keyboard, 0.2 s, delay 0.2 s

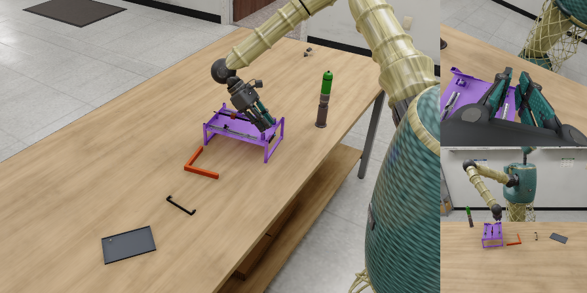R 133 795 1166, 61 72 -33, -47 0 -88, 17. Base. Camera 946, -2 61 79, 100 3 0

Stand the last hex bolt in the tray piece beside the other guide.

> a22 r12 s10 q3 j3 z3
